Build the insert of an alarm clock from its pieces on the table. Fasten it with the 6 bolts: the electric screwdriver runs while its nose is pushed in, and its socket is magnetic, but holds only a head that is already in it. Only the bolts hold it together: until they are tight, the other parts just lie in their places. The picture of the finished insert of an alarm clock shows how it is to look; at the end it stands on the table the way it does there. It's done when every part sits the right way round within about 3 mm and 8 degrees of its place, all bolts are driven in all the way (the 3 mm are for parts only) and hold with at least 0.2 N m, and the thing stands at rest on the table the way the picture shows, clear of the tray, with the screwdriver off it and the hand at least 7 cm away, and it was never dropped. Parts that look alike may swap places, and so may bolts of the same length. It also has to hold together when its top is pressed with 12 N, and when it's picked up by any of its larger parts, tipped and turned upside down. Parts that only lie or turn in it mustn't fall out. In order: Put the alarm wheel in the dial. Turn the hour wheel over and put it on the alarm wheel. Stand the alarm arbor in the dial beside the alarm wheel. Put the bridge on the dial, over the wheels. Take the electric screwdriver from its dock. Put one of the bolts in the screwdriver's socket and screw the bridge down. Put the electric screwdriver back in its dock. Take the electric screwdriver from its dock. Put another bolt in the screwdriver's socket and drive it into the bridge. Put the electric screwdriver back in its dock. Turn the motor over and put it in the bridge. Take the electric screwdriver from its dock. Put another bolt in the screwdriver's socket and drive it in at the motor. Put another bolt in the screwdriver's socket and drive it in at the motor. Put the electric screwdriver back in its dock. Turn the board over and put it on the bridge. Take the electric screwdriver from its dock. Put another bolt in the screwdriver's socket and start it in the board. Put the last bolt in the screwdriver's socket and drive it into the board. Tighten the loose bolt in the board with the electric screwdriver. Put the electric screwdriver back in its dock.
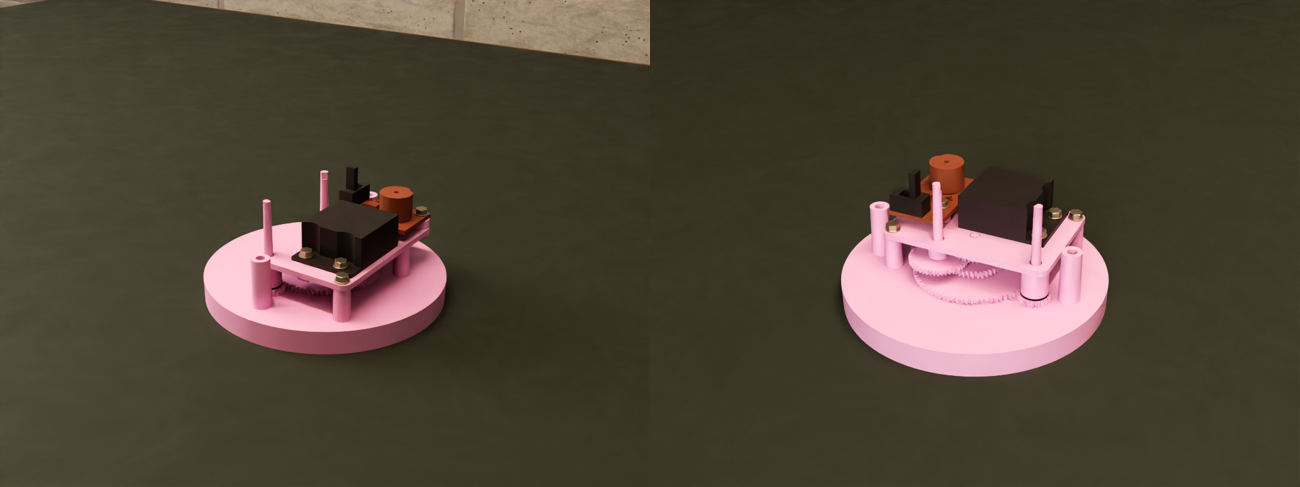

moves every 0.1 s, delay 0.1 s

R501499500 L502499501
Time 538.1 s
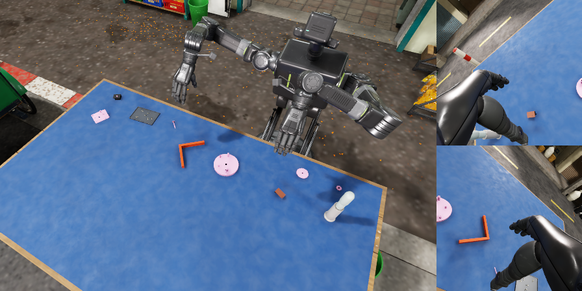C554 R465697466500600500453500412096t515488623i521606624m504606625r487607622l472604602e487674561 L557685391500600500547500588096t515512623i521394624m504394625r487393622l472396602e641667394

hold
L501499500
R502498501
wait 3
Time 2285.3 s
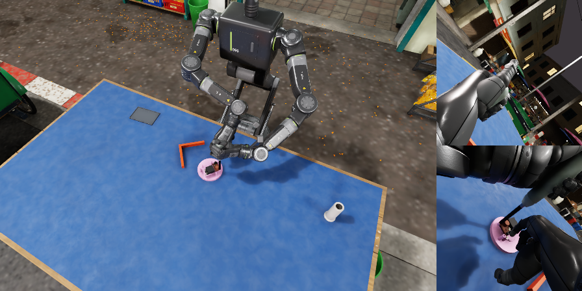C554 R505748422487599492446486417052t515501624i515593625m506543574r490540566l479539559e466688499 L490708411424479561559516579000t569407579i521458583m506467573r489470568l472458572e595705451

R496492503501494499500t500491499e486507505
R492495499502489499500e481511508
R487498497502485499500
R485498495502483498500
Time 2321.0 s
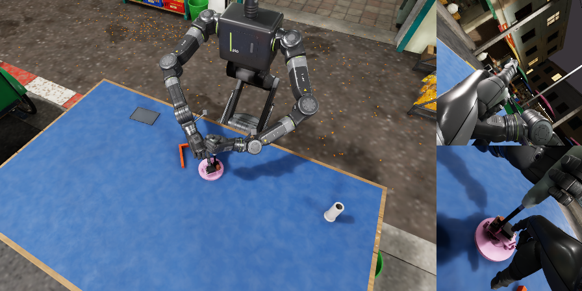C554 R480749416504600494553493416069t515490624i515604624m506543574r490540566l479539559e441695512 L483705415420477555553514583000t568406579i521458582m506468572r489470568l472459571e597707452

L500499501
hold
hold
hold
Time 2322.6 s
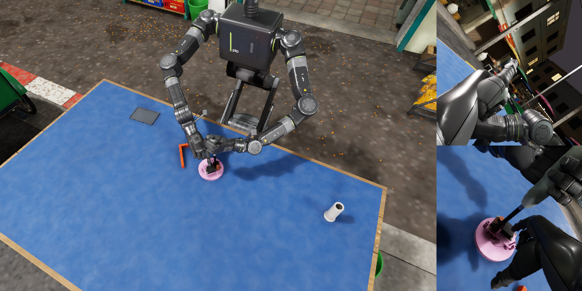C554 R480749416504600494553493416069t515490624i515604624m506543574r490540566l479539559e441695512 L483705415420478555553514583000t568406579i521458582m506468572r489470568l472459571e597707452

hold
hold
hold
hold
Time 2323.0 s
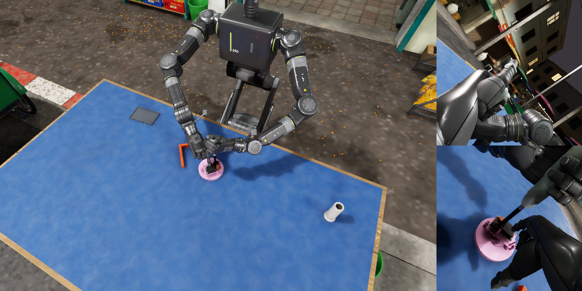C554 R480749416504600494553493416069t515490624i515604624m506543574r490540566l479539559e441695512 L483705415420478555553514583000t568406579i521458582m506468572r489470568l472459571e597707452

hold
hold
hold
hold
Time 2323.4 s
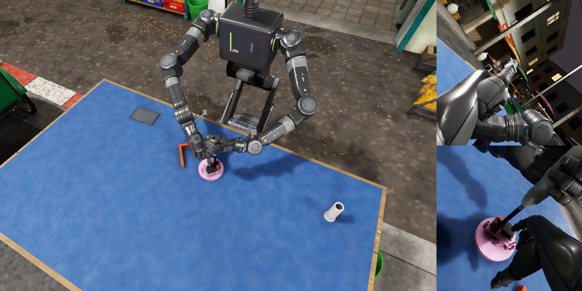C554 R480749416504600494553493416069t515490624i515604624m506543574r490540566l479539559e441695512 L483705415420478555553514583000t568406579i521458582m506468572r489470568l472459571e597707452

hold
hold
hold
hold
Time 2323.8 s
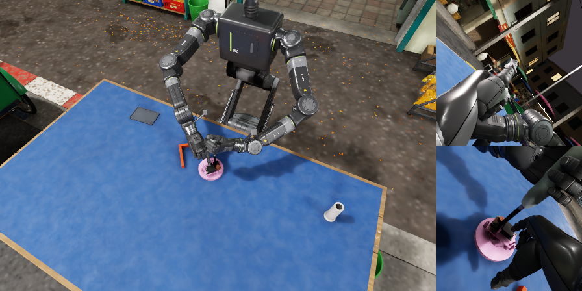C554 R480749416504600494553493416069t515490624i515604624m506543574r490540566l479539559e441695512 L483705415420478555553514583000t568406579i521458582m506468572r489470568l472459571e597707452

hold
hold
hold
hold
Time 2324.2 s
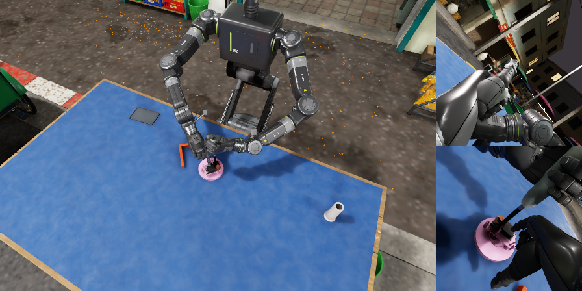C554 R480749416504600494553493416069t515490624i515604624m506543574r490540566l479539559e441695512 L483705415420478555553514583000t568406579i521458582m506468572r489470568l472459571e597707452

hold
hold
hold
hold
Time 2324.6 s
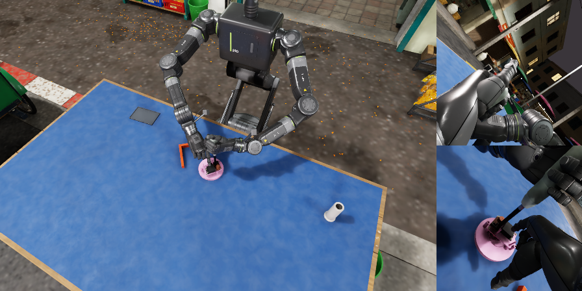C554 R480749416504600494553493416069t515490624i515604624m506543574r490540566l479539559e441695512 L483705415420478555553514583000t568406579i521458582m506468572r489470568l472459571e597707452

hold
hold
hold
hold
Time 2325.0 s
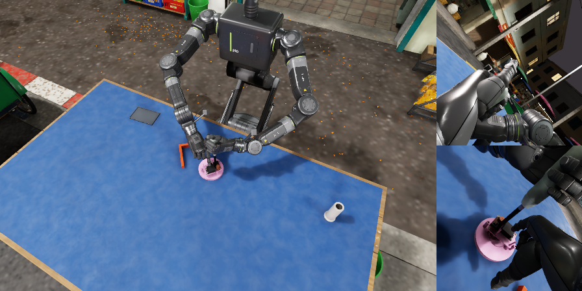C554 R480749416504600494553493416069t515490624i515604624m506543574r490540566l479539559e441695512 L483705415420478555553514583000t568406579i521458582m506468572r489470568l472459571e597707452

hold
hold
L499498502
L499497502
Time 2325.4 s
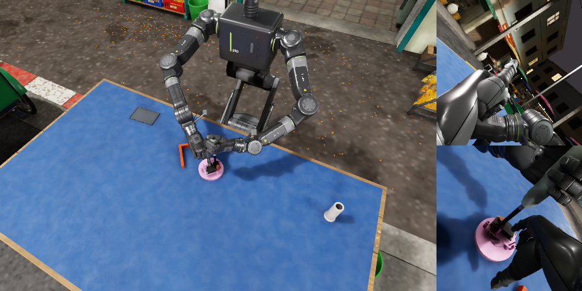C554 R480749416504600494553493416069t515490624i515604624m506543574r490540566l479539559e441695512 L483705415420478555553514583000t568406579i521458582m506468572r489470568l472459571e597707452

hold
L499498502
hold
L500499502
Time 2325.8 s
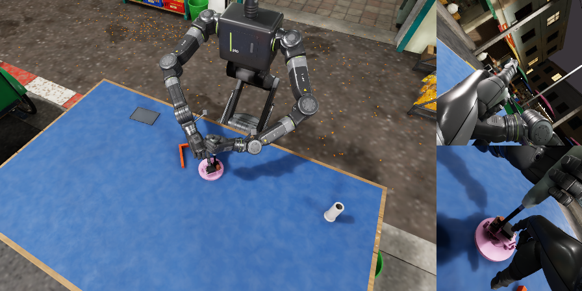C554 R480749416504600494553493416069t515490624i515604624m506543574r490540566l479539559e441695512 L483705415420478555553514583000t568406579i521458582m506468572r489470568l472459571e597707452

L500499502
hold
hold
hold
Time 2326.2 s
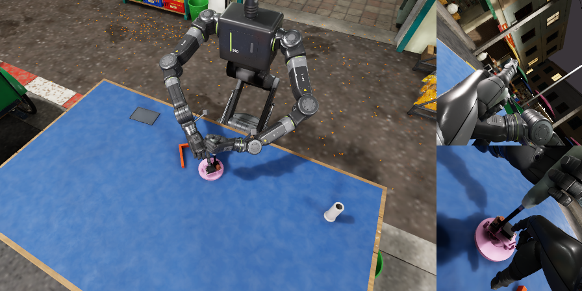C554 R480749416504600494553493416069t515490624i515604624m506543574r490540566l479539559e441695512 L483705416420478555553514583000t568406579i521458582m506468572r489470568l472459571e597707452

hold
hold
hold
hold
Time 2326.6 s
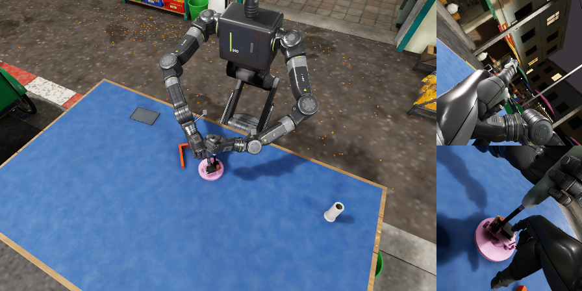C554 R480749416504600494553493416069t515490624i515604624m506543574r490540566l479539559e441695512 L483705416420478555553514583000t568406579i521458582m506468572r489470568l472459571e597707452

hold
hold
hold
hold
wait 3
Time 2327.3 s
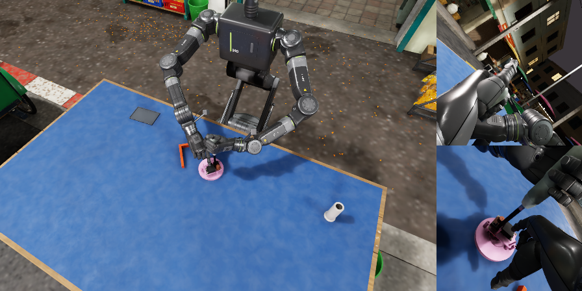C554 R480749416504600494553493416069t515490624i515604624m506543574r490540566l479539559e441695512 L483705416420478555553514583000t568406579i521458582m506468572r489470568l472459571e597707452

hold
hold
hold
hold
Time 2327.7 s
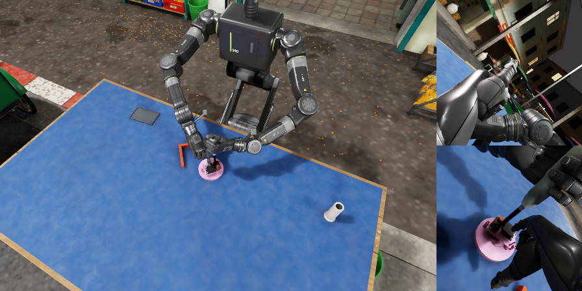C554 R480749416504600494553493416069t515490624i515604624m506543574r490540566l479539559e441695512 L483705416420478555553514583000t568406579i521458582m506468572r489470568l472459571e597707452

hold
hold
hold
hold
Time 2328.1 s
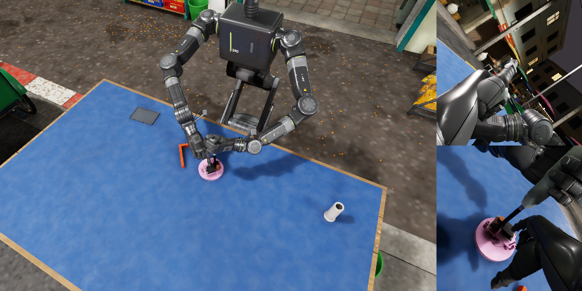C554 R480749416504600494553493416069t515490624i515604624m506543574r490540566l479539559e441695512 L483705416420478555553514583000t568406579i521458582m506468572r489470568l472459571e597707452

hold
hold
hold
hold
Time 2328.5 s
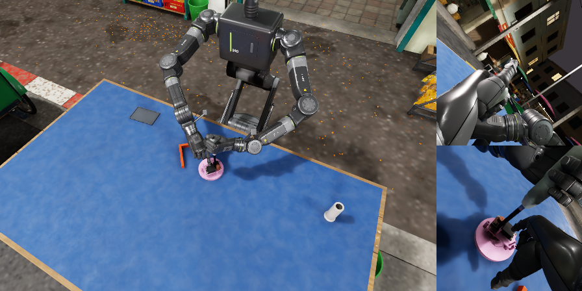C554 R480749416504600494553493416069t515490624i515604624m506543574r490540566l479539559e441695512 L483705416420478555553514583000t568406579i521458582m506468572r489470568l472459571e597707452

hold
hold
hold
hold
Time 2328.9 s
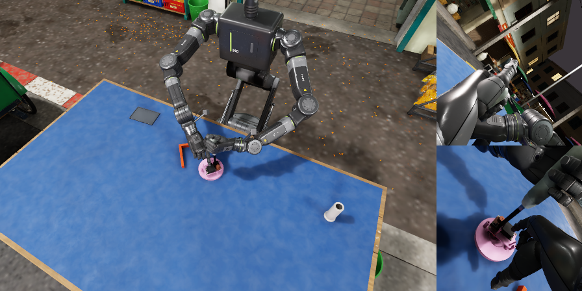C554 R480749416504600494553493416069t515490624i515604624m506543574r490540566l479539559e441695512 L483705416420478555553514583000t568406579i521458582m506468572r489470568l472459571e597707452

hold
hold
hold
hold
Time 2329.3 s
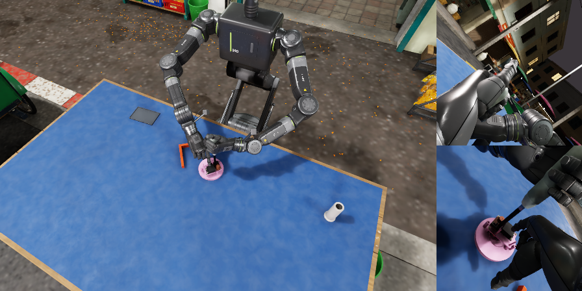C554 R480749416504600494553493416069t515490624i515604624m506543574r490540566l479539559e441695512 L483705416420478555553514583000t568406579i521458582m506468572r489470568l472459571e597707452

hold
hold
hold
hold
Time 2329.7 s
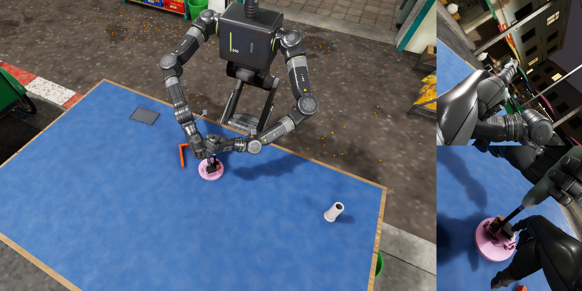C554 R480749416504600494553493416069t515490624i515604624m506543574r490540566l479539559e441695512 L483705416420478555553514583000t568406579i521458582m506468572r489470568l472459571e597707452

hold
hold
hold
hold
